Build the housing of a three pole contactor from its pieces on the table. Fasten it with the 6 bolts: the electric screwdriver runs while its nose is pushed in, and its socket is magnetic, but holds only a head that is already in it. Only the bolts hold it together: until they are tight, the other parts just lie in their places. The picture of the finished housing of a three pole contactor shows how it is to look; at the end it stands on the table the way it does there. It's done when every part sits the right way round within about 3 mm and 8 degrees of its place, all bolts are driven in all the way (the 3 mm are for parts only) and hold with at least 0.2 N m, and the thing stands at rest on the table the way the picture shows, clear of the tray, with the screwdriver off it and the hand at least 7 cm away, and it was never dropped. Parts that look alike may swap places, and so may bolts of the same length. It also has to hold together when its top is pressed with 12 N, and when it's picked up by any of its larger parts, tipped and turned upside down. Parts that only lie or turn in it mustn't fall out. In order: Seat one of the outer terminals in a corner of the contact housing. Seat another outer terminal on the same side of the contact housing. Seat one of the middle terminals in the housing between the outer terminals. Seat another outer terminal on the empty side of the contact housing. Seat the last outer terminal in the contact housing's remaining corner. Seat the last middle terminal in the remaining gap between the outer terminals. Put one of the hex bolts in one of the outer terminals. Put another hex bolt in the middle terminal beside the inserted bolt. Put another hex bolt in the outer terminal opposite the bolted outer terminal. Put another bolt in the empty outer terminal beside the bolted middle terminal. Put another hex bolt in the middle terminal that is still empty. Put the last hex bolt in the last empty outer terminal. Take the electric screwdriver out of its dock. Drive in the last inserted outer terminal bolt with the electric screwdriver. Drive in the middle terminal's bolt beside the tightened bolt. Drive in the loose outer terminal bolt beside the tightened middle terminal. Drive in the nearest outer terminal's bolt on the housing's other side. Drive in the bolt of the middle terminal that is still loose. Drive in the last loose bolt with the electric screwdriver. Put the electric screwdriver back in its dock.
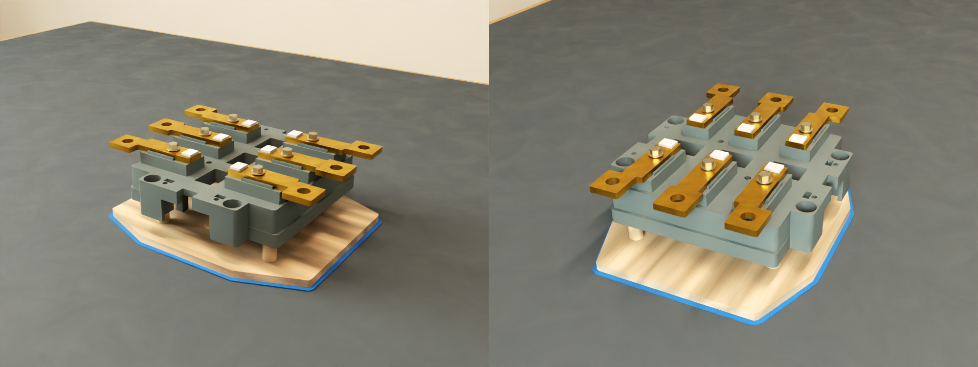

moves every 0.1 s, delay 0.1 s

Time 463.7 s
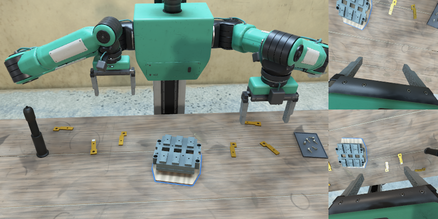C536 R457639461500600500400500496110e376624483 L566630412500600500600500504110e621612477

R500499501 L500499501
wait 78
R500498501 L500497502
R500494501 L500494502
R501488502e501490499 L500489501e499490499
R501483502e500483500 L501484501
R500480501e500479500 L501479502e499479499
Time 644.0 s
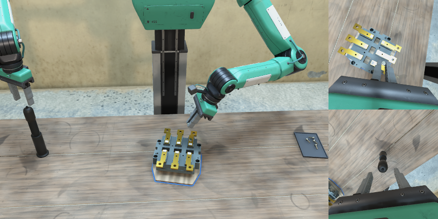C536 R374652469500600500412500547058e345566552 L519680468450587498488495599011e625639520

L484526499494503504500
L492522500
L497515501
L500507500
L501504501
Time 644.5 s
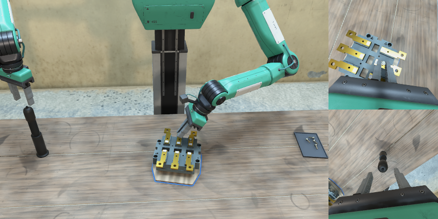C536 R374652469500600500412500547058e345566552 L512691467446584494492501600011e619645522

hold
L501500501
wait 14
L501500501
L501502501
L501503501
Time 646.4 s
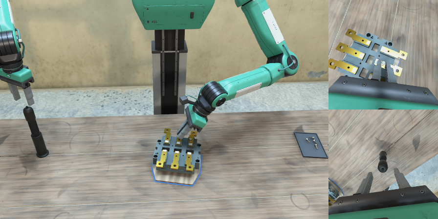C536 R374652469500600500412500547058e345566552 L512692467446584494492501600011e619645523

L501503501
L501503501
hold
hold
L500500501
L499500501
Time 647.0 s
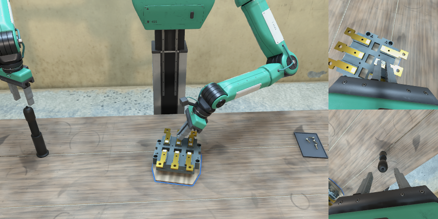C536 R374652469500600500412500547058e345566552 L512693467446584494492501600011e619645523

L498500501
L499500501500500501500
L498499501500500503500
L499500501501500506500
L499499501501500508500
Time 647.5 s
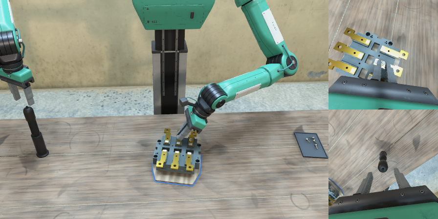C536 R374652469500600500412500547058e345566552 L512693467445583495492501600011e619645523

L500500501501500510500
L501499501501500511500
L501499501501500510500
L501499502501500508500
hold
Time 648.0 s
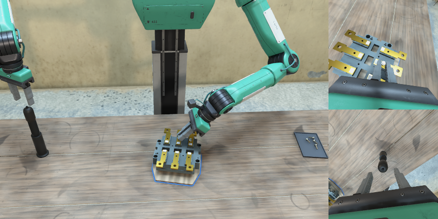C536 R374652469500600500412500547058e345566552 L512694467433574497492497600011e622645527

L500499501
L500499501
hold
Le502495496
hold
